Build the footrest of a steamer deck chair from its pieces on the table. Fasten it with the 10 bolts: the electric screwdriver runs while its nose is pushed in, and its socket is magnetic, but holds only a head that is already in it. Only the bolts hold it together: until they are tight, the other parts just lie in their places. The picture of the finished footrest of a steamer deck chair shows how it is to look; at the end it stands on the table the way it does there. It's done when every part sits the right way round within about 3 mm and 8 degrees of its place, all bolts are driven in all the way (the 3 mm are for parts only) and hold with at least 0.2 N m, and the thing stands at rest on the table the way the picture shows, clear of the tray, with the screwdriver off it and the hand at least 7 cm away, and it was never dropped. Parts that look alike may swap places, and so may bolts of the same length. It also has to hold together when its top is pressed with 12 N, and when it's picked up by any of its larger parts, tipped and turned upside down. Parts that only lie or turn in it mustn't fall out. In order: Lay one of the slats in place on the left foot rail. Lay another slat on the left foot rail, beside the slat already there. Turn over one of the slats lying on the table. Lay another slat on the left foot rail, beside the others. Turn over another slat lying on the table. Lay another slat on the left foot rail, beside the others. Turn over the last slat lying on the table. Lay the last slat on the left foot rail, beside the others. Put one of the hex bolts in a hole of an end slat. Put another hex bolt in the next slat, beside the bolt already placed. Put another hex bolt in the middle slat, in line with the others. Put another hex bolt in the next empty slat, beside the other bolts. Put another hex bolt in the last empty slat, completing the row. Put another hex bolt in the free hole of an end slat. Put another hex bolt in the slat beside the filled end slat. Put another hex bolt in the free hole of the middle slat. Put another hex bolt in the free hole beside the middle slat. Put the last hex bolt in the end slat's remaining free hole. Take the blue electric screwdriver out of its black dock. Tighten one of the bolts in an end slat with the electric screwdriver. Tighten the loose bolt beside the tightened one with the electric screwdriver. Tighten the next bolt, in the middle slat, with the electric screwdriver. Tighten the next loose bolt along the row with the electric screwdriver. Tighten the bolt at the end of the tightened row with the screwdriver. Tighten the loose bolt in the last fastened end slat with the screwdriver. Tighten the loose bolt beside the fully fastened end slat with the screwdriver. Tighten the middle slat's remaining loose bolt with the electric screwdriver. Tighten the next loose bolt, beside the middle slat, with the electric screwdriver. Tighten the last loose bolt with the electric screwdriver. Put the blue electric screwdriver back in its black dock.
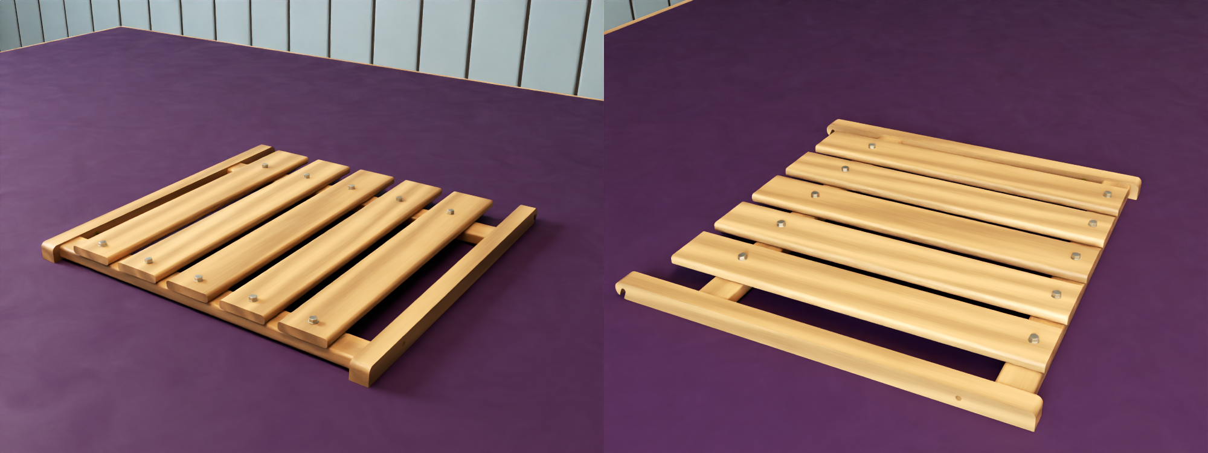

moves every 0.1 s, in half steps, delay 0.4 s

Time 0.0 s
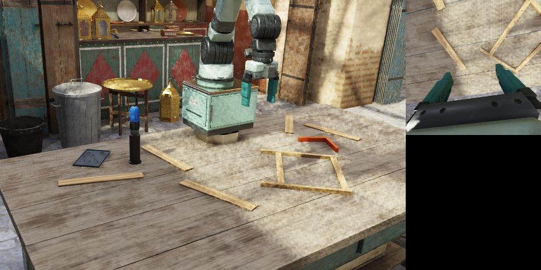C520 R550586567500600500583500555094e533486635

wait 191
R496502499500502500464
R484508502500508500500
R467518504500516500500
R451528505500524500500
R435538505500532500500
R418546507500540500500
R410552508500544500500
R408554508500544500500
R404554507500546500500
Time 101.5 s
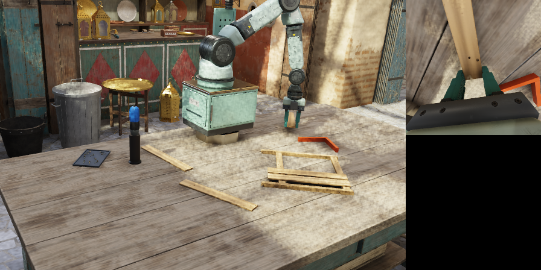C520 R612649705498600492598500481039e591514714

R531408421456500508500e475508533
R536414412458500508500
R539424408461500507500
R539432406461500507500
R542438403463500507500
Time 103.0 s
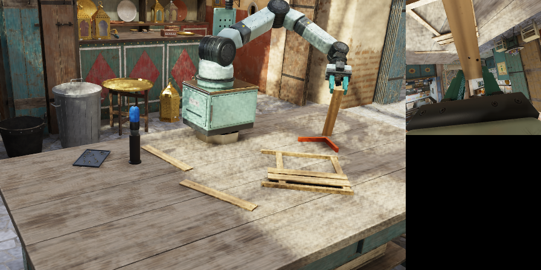C520 R639591640483548414598500481039e587528734

R543492409448500511500
R538504428440500512500
R533518464440498512500
R528528502446498511500
R525536542463498507500
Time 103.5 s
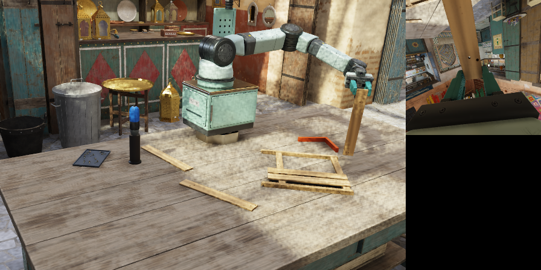C520 R651585613480510403598501480039e602552723

R520538577
R521536600500500500500
R520534604510500499500
R520536606521500497500
R520536604531500492500
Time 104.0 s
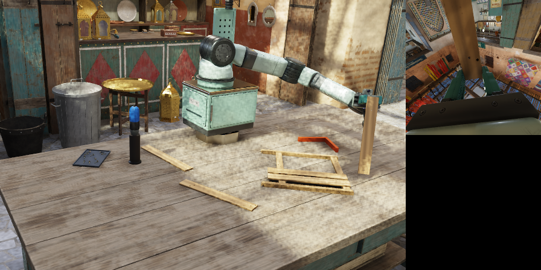C520 R659591612481467408598500480039e606586710

R522540604544502490500
R520546602556502489500
R519552599562500488500
R518552591564500487504
R517554583566500487500
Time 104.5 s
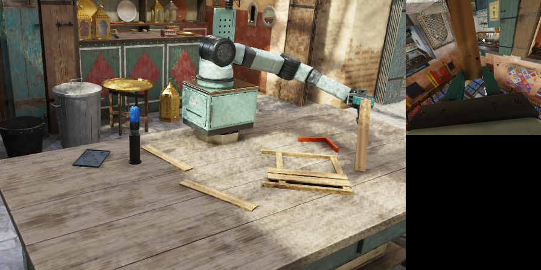C520 R664600639481483403598500481039e602584720

R515554579566500487500
R514556573566500487500
R515560567566502487500
R514566562566502487500
R514570562566500487500
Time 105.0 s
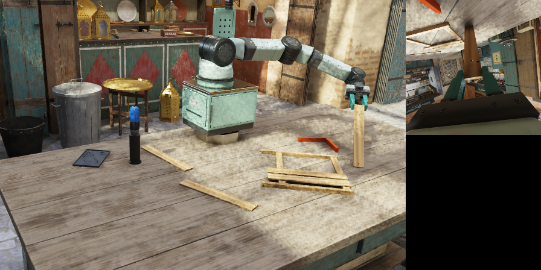C520 R669614663482539410598500481040e602567724

R512576562566500487500
R512586560569500485500
R511590554564500487500
R508588544554500489500
R506576529542500492500
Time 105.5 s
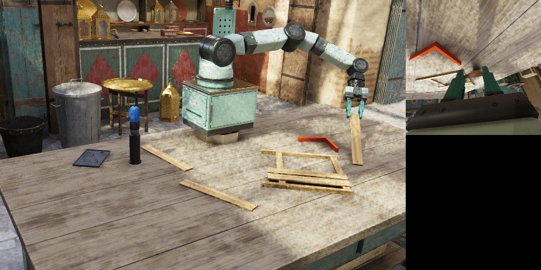C520 R672631681489584447598500480040e603552721

R504562519529500494500
R503544510519500496500
R501530506512500498500
R500518502508500497500
R500512502506500499500
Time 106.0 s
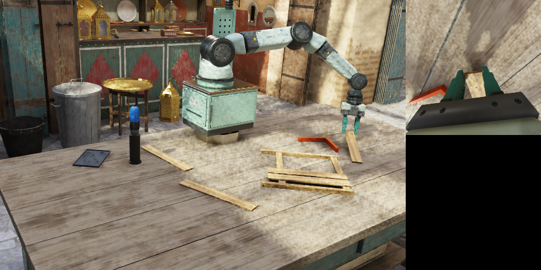C520 R675652692498600491598500480039e608549708

R502506502502500500517
hold
R500500500
hold
R499498492502500500496
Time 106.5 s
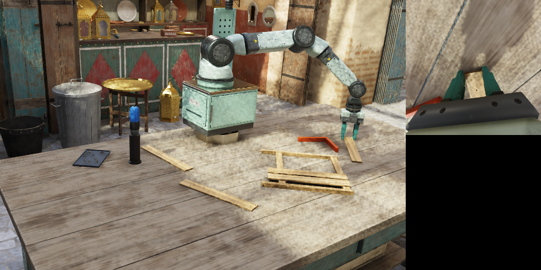C520 R675658693500600500598500480039e610552703

R497496479
R493496463
R489498448
R487500436
R487500434
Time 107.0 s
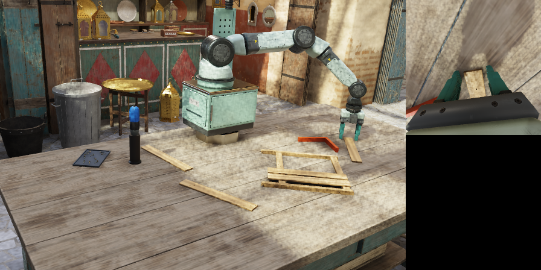C520 R675658692500600500598500481054e610552703

R488500440
R490500454
R494500467
R495500479
R498500488
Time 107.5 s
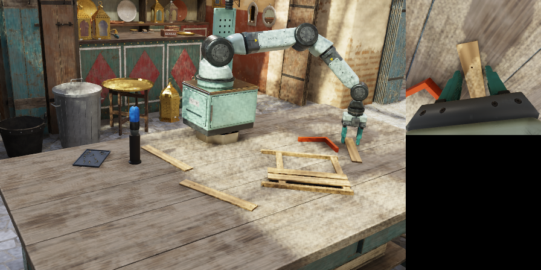C520 R672658678500600501598500481052e611548695

R499500496
hold
hold
hold
hold
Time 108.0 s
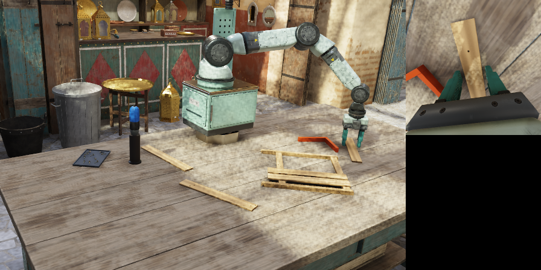C520 R671658671500600501598500481052e611547690

hold
R500504500
R500506500
R500508500
R500506500
R500506500
R500500500
hold
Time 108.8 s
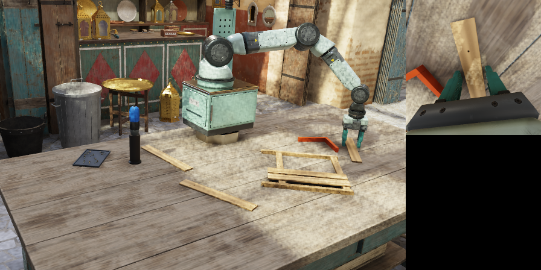C520 R671659671500600500598500481052e611548690

hold
hold
hold
hold
R498500500500500500491
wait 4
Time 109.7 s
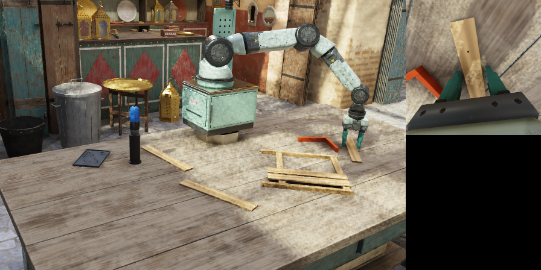C520 R671659671500600500598500481052e611548690

hold
R500500500500500500491
hold
R500500500500500500491
hold
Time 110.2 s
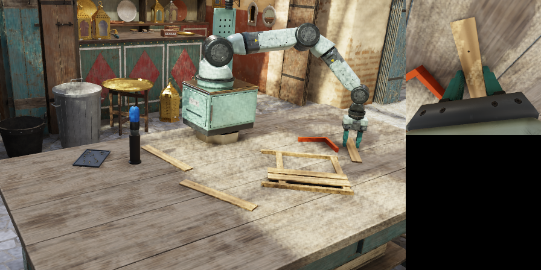C520 R670659671500600500598500481043e611548690

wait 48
R500490500
R498474500
R489458490498492498500
R473450474498482498500
R452456455500470500500
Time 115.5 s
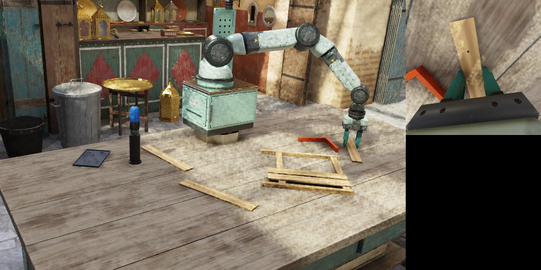C520 R670659671500600500598500481039e611548690

R432470436500458502500
R421486429500452502500
R416492424500450502500
R418494424500448500500
R418494424500448500500
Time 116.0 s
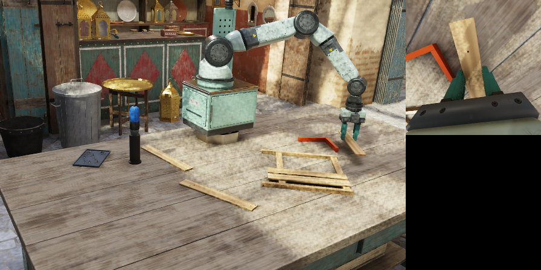C520 R663649664501600500600499497039e608535688

R417494426500448500500
R418496424500448502500
R418498424500450502500
R414498422500448502500
R414498422500448500500
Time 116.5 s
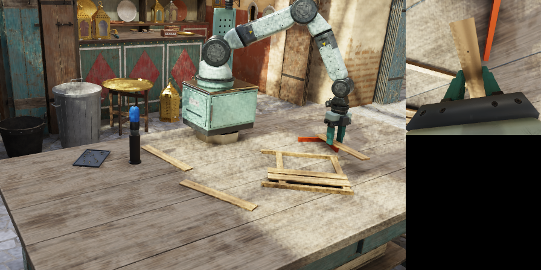C520 R641647645501600500591499542039e602521669

R418500424500450500500
R418500424500450500500
R417502426500448500500
R421504429500452500500
R428506436500456500500
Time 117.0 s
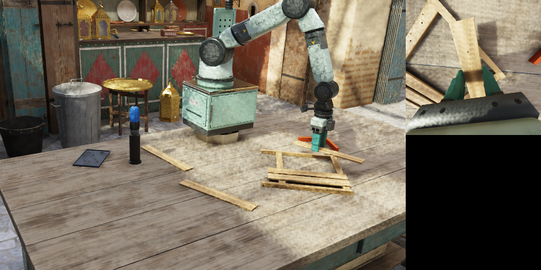C520 R619646625500600500561499579039e590515647

R445512448498466500500
R459518462498474500500
R475520478500486500500
R489518490500494500500
R498514498
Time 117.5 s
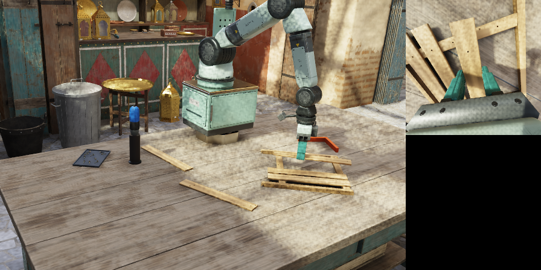C520 R599647607500600501523499597039e575513628

R500510500
R500506500
hold
hold
hold
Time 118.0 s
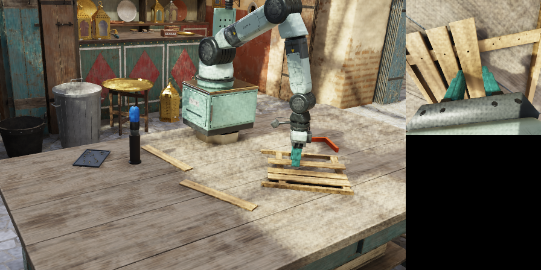C520 R594652603500600500513500599039e572517621

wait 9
R500504500
R500508500500500502500
R500508502
R500508502
R500508500
R500508500
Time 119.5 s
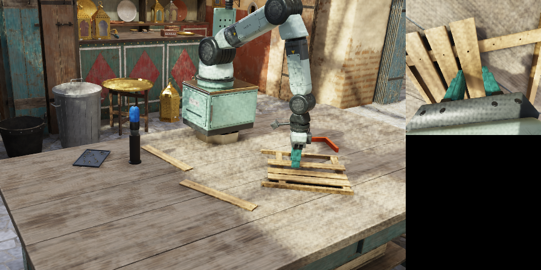C520 R594653603500600500513500599039e572518621

R500508500
R500508500
R500506500
R500504500500498500500
R500504502500496502500
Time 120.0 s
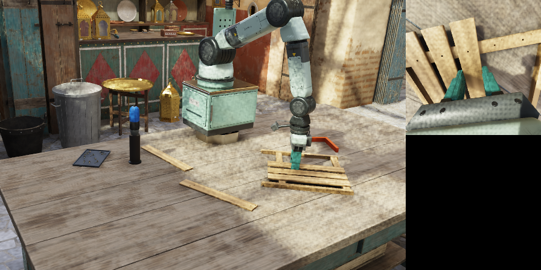C520 R594655603499600500513500599039e574519621

hold
R500504502500498500500
R500504500500500500500
R500504500500504500500
hold
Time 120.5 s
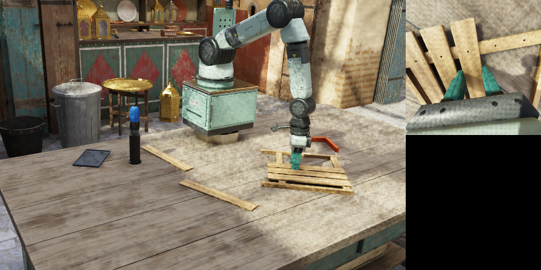C520 R594656603499600500513500599039e574520621

R500504502500502500500
R500502502500500500500
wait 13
R499500504500500500514
R499500504500500500503
hold
R492500503
R479498503
R461494505
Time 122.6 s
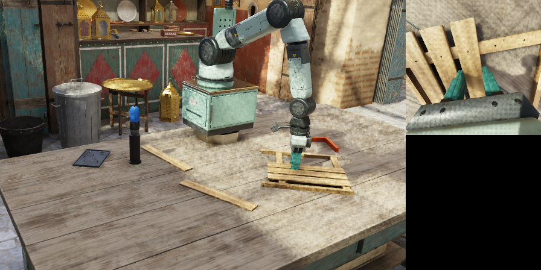C520 R594656603499600500513500599039e574520621

R453490506
R465480503
R482470500
R494468499
R498472500500500500520
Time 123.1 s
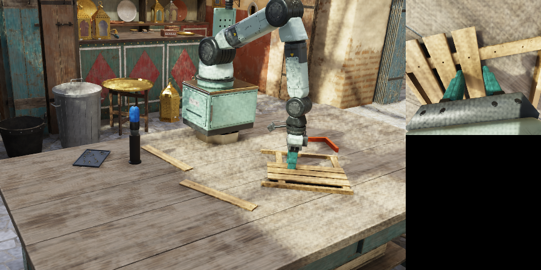C520 R590655604499600500513500599042e573519620

R500482502
R500490500
hold
hold
hold
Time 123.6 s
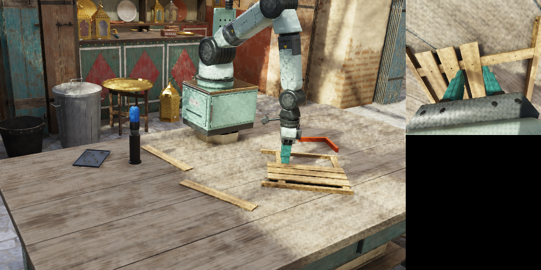C520 R585649605499600500513500599042e568512622

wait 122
R500496498500500500496
R495486491
R489478480500504500500
R477480459502508500500
R466488437500512500500
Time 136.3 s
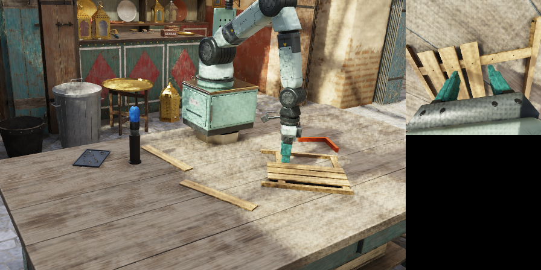C520 R585648605499600500513500599062e567511622

R455498417500516500500
R452504409500518500500
R447506400500520500500
R451508400500520500500
R447508398500520500500
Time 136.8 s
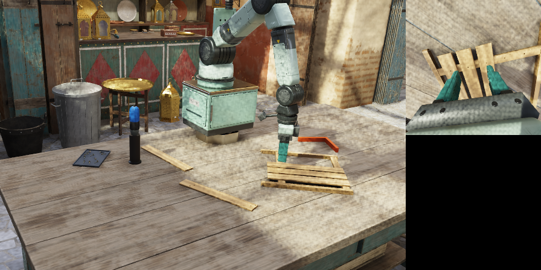C520 R579644594499600500520500598058e560509619

R449508402500518500500
R447508400498520500500
R447508398498520500500
R447508398498520500500
R449508402498518500500
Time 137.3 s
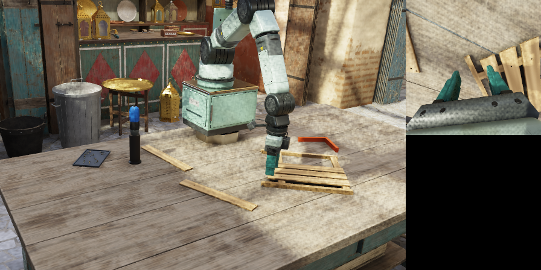C520 R566645568499600501537499593058e547517607

R452512409500518500500
R458518420500514500500
R471528444498510500500
R484534468498506500500
R494530485
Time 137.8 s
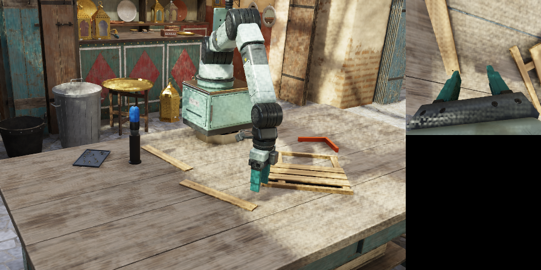C520 R552647542500600500552500585058e537529598

R499520496
R500512500
R500508500
hold
hold
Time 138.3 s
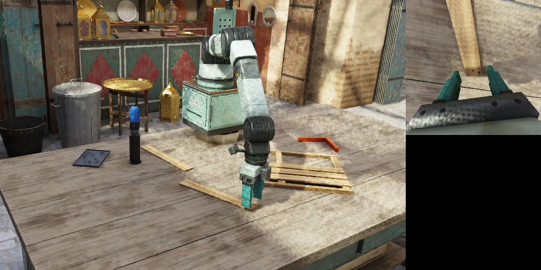C520 R547654532500600501558500582058e533543593

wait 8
R502502500500500500494
R502504500
R502506498
R502504498
R502506498
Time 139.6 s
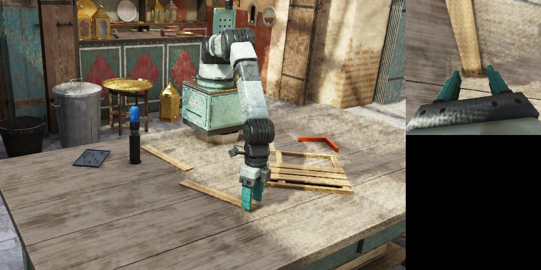C520 R547656532500600500558500582058e533544593

R502506498
R500508500
R500508500
R500508500
R500506500
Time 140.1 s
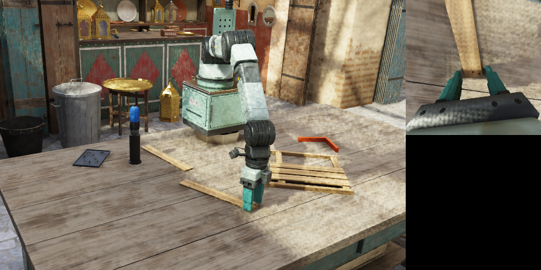C520 R547657531500600500558500582052e533546592

R500506500
R500506500
R500506500
R500500500
hold
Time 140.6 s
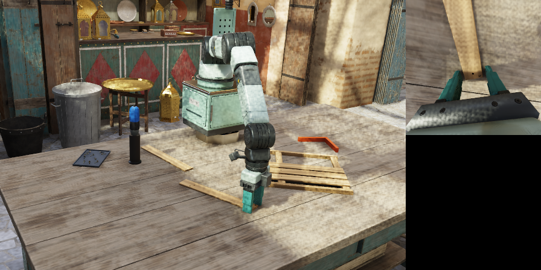C520 R547659531500600500558500582052e534547592

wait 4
R500500500500502500494
hold
R500500500500500500500
R500500500500500500494
hold
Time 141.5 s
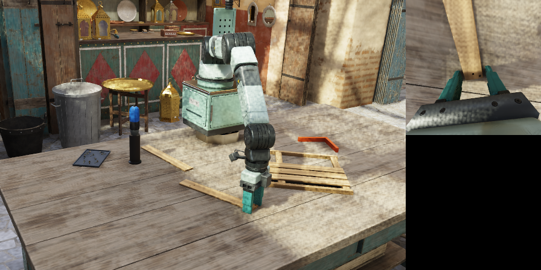C520 R547659531500600500558500582052e534548592

R500500502500500500494
hold
R500500500
hold
hold
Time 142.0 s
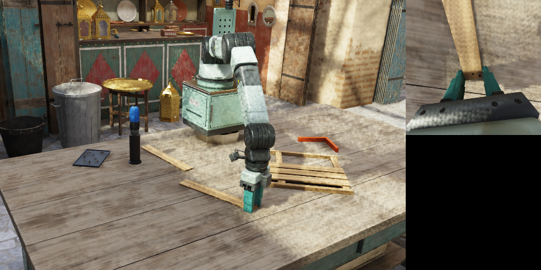C520 R547659531500600500558500581040e534548592

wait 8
R500492500498500498500
R502476498497498495500
R505454497495498493500
R508434497491498489500
R515414494488498482500
R519398491483496475500
